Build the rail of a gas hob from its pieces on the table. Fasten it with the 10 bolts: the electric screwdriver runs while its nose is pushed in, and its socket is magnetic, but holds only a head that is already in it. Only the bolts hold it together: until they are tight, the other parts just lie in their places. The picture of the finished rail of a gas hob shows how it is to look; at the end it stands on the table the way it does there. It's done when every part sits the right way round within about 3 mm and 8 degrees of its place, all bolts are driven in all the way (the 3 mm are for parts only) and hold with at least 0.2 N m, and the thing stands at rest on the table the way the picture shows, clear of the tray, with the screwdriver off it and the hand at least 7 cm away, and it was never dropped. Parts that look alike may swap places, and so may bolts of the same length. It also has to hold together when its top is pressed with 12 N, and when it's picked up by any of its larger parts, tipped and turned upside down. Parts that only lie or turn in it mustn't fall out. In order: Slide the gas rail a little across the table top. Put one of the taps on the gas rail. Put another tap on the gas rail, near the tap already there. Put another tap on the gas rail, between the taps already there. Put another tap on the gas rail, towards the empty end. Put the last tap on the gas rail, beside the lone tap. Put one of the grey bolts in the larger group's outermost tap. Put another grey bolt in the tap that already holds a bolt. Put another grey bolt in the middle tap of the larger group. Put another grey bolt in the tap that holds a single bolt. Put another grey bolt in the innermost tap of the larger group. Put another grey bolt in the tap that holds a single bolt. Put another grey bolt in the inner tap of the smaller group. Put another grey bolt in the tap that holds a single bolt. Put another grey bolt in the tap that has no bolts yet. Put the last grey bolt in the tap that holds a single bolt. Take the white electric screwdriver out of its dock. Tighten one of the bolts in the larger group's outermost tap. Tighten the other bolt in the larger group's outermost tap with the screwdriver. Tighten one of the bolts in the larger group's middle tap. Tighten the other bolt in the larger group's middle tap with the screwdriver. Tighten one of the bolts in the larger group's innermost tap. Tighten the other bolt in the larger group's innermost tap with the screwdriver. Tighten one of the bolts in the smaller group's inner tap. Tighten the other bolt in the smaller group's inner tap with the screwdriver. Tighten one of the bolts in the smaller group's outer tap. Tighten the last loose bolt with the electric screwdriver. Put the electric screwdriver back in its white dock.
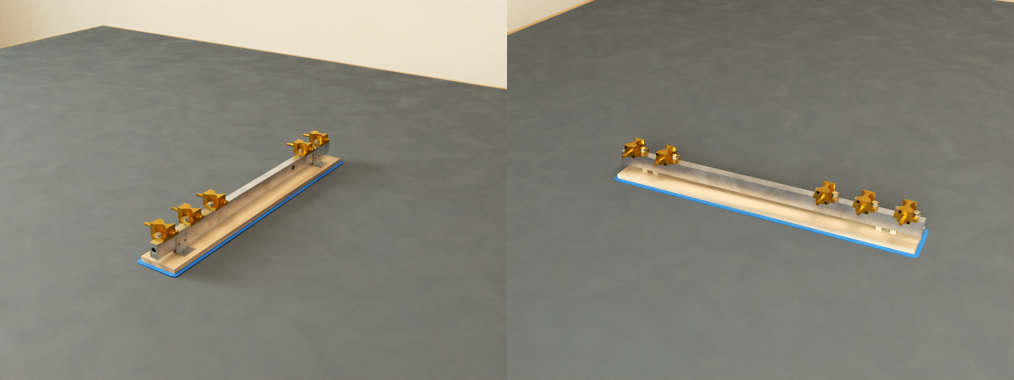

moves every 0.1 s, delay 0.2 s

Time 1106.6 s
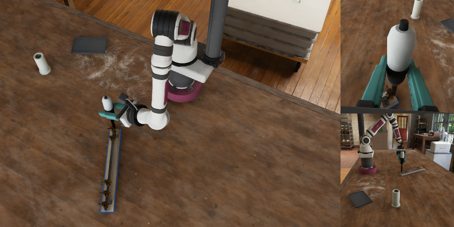C557 R440742413424548544551501586029

hold
hold
hold
hold
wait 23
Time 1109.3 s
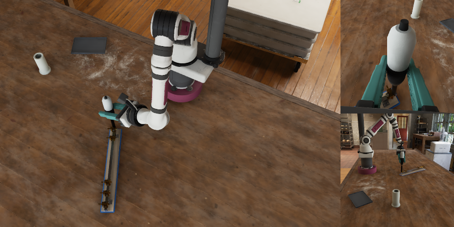C557 R440742413424547544551501586029

hold
hold
hold
hold
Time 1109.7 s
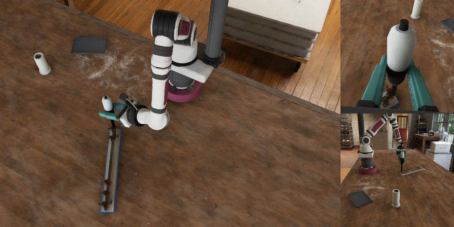C557 R440742413424547544551501586029

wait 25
R500501500500499500500
R500500500500497500500
R499499500500497500500
R499498500
R500497499500499500500
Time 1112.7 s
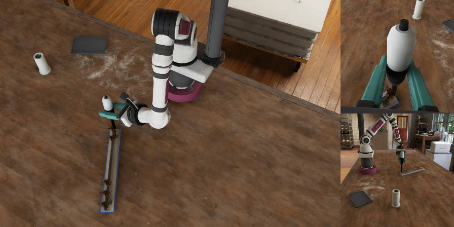C557 R440742413423547542548501588029

R500495499
R500491499
R500489497500501500500
R499489494500502500500
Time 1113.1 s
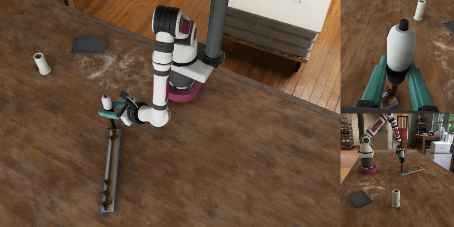C557 R440740412422547541547500588029

R498492494500503500500
R499496494
R500498496500501501500
hold
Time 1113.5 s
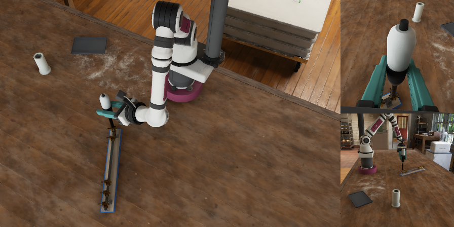C557 R440736410424548544550500586029

hold
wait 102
R500501499
R500503498
R501504498
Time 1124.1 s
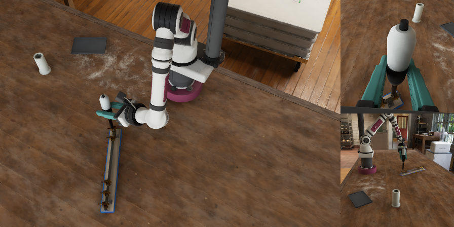C557 R440736409424547544550501586029

R502505498
R502504498
R502503499
R501502500
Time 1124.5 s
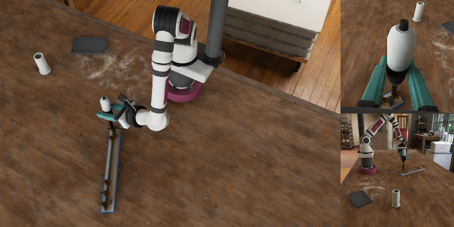C557 R440738409424547544551501586029

R500502500
hold
hold
hold
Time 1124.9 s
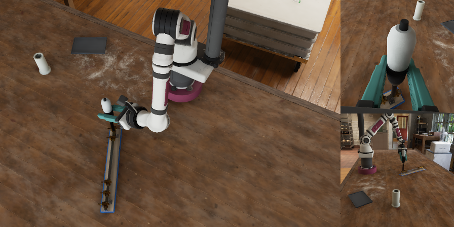C557 R441739409424547544551501586029

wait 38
R500500501
hold
hold
hold
hold
hold
hold
hold
hold
hold
hold
hold
hold
hold
hold
hold
hold
hold
hold
hold
hold
hold
hold
hold
hold
hold
hold
hold
hold
hold
hold
hold
hold
hold
hold
hold
hold
hold
R500500500
R499501500
R499502500
